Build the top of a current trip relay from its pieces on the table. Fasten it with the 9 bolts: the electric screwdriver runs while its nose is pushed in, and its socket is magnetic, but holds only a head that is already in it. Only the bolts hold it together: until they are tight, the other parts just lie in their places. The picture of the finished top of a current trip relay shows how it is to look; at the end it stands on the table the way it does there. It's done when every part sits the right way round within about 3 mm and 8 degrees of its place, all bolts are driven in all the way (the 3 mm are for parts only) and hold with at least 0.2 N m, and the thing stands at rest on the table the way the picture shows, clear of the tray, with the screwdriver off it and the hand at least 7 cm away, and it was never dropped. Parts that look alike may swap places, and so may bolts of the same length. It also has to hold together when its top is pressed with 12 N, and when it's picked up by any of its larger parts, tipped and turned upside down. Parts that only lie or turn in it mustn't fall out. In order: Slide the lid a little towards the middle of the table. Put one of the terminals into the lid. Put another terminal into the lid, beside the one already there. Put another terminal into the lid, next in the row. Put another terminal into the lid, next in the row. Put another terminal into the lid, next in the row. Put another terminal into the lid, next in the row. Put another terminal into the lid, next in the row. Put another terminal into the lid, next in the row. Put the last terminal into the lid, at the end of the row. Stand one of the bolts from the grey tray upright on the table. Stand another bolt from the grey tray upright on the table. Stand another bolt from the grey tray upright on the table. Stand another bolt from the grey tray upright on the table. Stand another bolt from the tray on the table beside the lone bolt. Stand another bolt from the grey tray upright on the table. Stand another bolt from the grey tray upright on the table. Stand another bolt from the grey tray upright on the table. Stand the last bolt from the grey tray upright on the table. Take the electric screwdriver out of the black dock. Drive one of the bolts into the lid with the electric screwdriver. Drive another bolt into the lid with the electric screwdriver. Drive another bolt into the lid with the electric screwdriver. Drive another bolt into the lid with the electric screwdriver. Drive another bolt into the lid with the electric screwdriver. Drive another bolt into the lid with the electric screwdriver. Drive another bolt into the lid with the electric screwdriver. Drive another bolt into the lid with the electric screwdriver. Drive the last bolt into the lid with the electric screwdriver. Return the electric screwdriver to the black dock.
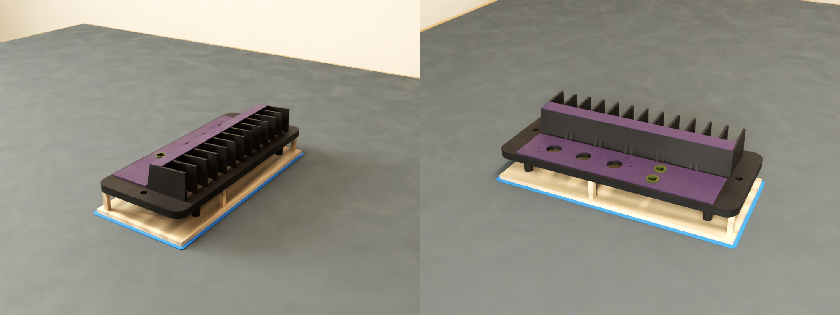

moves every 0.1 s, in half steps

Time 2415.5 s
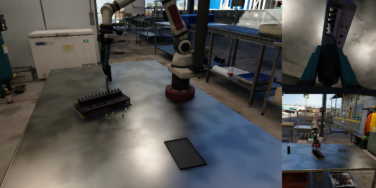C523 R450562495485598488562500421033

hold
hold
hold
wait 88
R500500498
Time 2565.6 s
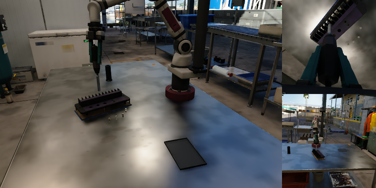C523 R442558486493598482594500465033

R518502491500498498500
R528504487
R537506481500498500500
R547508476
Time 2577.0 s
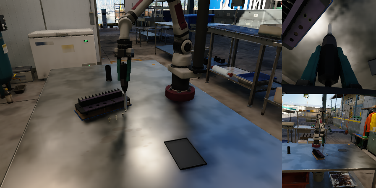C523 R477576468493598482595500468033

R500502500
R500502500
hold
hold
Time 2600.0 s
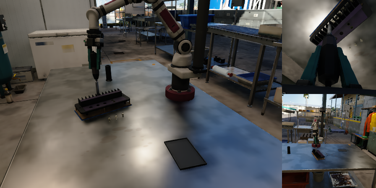C523 R440566486493598482595500468033

R500504502
R500502502
R500502500
R500502500
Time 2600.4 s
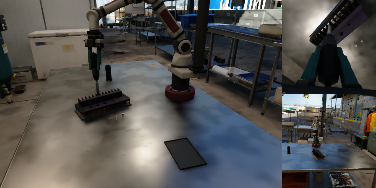C523 R440567487493598482595500468033

R500502500
R500502500
R500502500
R500502500
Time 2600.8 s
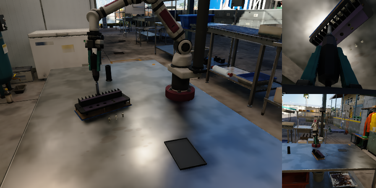C523 R440568487493598482595500468033

R500502500
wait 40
R500500500
R500502500
R500504500
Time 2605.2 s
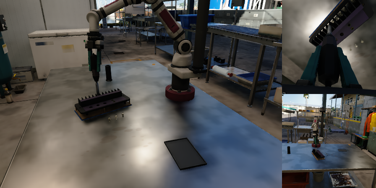C523 R440569486494598482595500468033

R500506500
R500508500
R500508500
hold
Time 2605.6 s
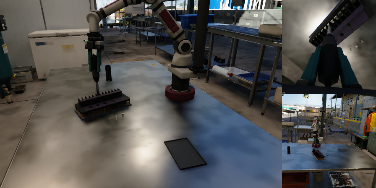C523 R440570486493598482595500468033

hold
R500506500
hold
hold
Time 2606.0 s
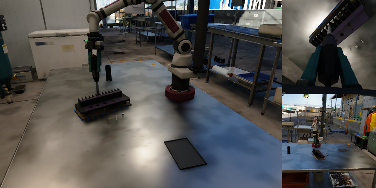C523 R440570486493598482595500468033

R500506500
hold
hold
R500506500
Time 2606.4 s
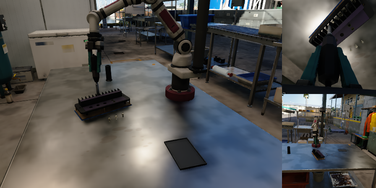C523 R440570486493598482595500468033

hold
hold
R500506500
hold
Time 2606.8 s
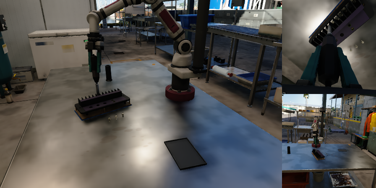C523 R440570486493598482595500468033

R500508500
hold
hold
hold
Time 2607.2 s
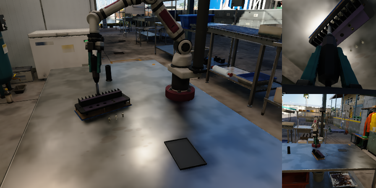C523 R440571486493598482595500468033

hold
R500506500
hold
R500506500
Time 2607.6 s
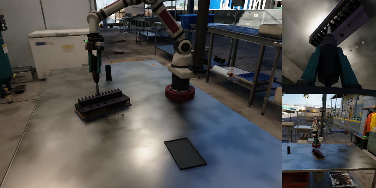C523 R440571486493598482595500468033

hold
hold
hold
R500506502
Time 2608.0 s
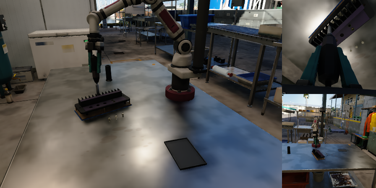C523 R440571486494598482595500468033

hold
R500506500
hold
hold
hold
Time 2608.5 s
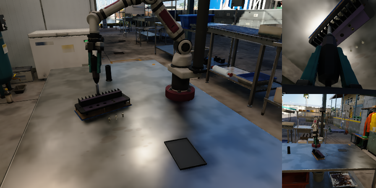C523 R440571486493598482595500468033

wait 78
R500504500
R500500500
R500494500
R500484500
R500470500
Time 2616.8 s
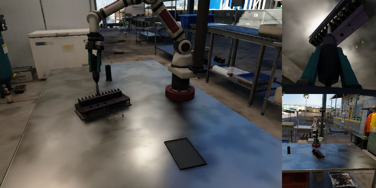C523 R440570486493598482595500468033

R500456500
R500454500
R500456498
R502466494
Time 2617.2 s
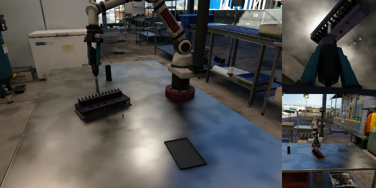C523 R440560486493598482595500468033

R504480490
R504492490498500500500
R506500490
hold
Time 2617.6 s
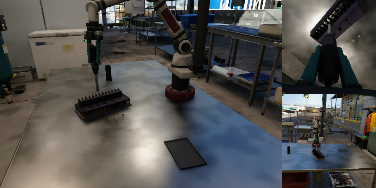C523 R441558484493598481595500468033

hold
R500498500
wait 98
R500498498
R504500494500502500500
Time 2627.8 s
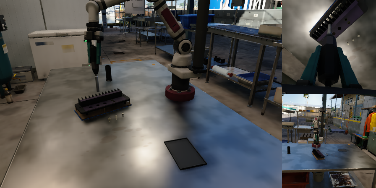C523 R441559484493598481595500468033

R507502486
R513506475502504500500
R519510463502508498500
R522510451500510498500
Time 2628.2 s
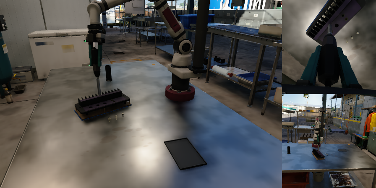C523 R444561477493598482593500464033

R526512445500510498500
R528514443500510500500
R530516443500512500500
R530516441500512500500
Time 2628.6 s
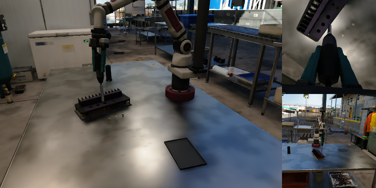C523 R449564466492598484590500457033

R530516441500512500500
R530516441498512500500
R526514447498510500500
R522514455498508500500
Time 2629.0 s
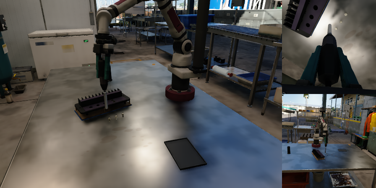C523 R455568454490598484586501449033

R519514463498506500500
R515512471498506500500
R509512480
R505512486498502500500
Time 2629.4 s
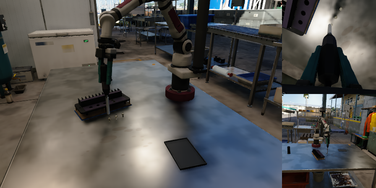C523 R458572447489598484584500445033

R504510490
R502508494500502500500
R502508498
R502506498
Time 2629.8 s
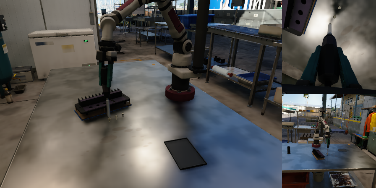C523 R459574446489598484583500445033

R500504498
R500502500
R500502500
hold
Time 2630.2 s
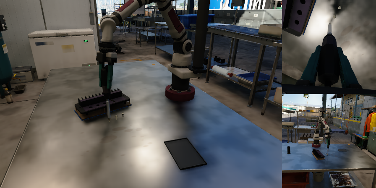C523 R459575445489598484583500445033

hold
hold
R500500500
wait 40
R500500500
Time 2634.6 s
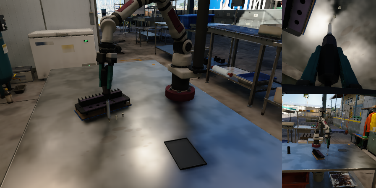C523 R459575445489598484583500445033

R500502500
R500504500
R500502502
R500502502
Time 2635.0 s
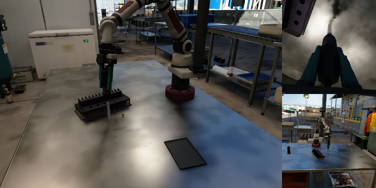C523 R459576446489598484583500445033

hold
hold
hold
hold
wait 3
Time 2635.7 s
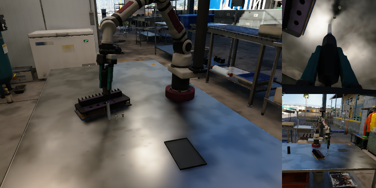C523 R459577446489598484583500445033

hold
hold
hold
hold
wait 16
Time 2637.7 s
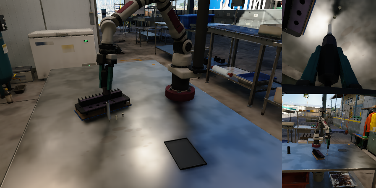C523 R459577446489598484583500445033

hold
hold
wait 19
R500492500
R500484500
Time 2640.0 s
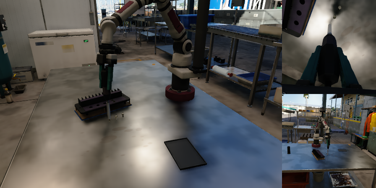C523 R459577446489598484583500445033

R498474500
R494464506
R487460521
R477458535
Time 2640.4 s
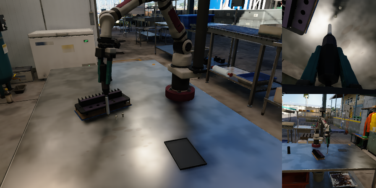C523 R458571447489598484583500445033

R468462549
R460466562502500500500
R455468572
R453470574
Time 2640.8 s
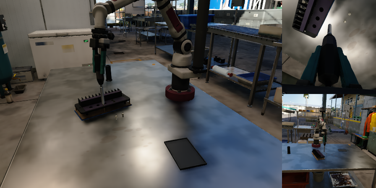C523 R450562460490598484583500445033

R455474574
R457478572
R462482563
R468484553
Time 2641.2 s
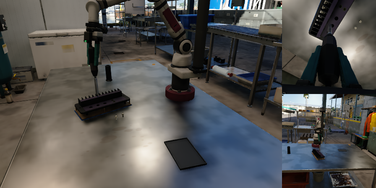C523 R441558474490598484583500445033

R474492543
R479500535
R485508525
R489512516
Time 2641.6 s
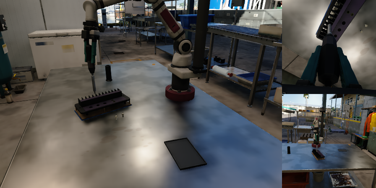C523 R436557482489598484583500445033

R494514508
R498514504
R500512502
R500508502
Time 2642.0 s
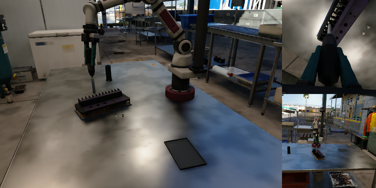C523 R435560484489598484583500445033

R500504502
R502504500
R502502500
hold
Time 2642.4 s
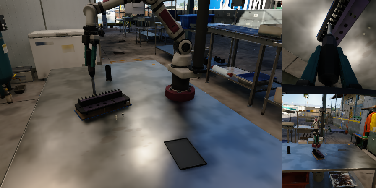C523 R435562484489598484583500445033

hold
R500498500
hold
hold
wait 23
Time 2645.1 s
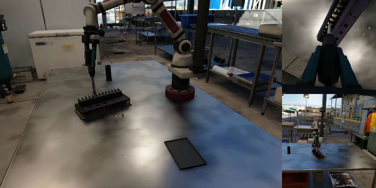C523 R435562484489598484583500445033

hold
hold
hold
hold
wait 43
